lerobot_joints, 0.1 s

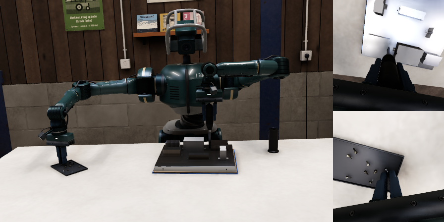R joints 93 75 -103 76 -87 81 17, 445 -538 781, 0 1 -100, -28 -96 -1, 7. L joints 109 36 -91 121 -71 90 -98, 344 95 925, 0 -1 -100, -6 -100 1, 33. Torso joints 261. Base. Camera 1792 35 1279, -97 -8 -21, -8 100 -5
{"right_j1.pos": 92.8, "right_j2.pos": 75.2, "right_j3.pos": -102.6, "right_j4.pos": 76.5, "right_j5.pos": -86.6, "right_j6.pos": 80.6, "right_j7.pos": 17.0, "right_grip.pos": 7, "left_j1.pos": 109.0, "left_j2.pos": 35.8, "left_j3.pos": -90.9, "left_j4.pos": 120.7, "left_j5.pos": -71.4, "left_j6.pos": 90.4, "left_j7.pos": -98.5, "left_grip.pos": 30, "t1.pos": 261.3, "forward.pos": 0.0, "left.pos": 0.0, "turn_left.pos": 0.0}

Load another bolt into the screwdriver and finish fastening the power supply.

{"right_j1.pos": 92.2, "right_j2.pos": 75.1, "right_j3.pos": -102.8, "right_j4.pos": 76.3, "right_j5.pos": -86.5, "right_j6.pos": 79.9, "right_j7.pos": 17.0, "right_grip.pos": 8, "left_j1.pos": 108.7, "left_j2.pos": 35.6, "left_j3.pos": -91.3, "left_j4.pos": 120.8, "left_j5.pos": -72.1, "left_j6.pos": 90.2, "left_j7.pos": -98.3, "left_grip.pos": 14, "t1.pos": 261.0, "forward.pos": -0.1, "left.pos": 0.2, "turn_left.pos": 0.0}
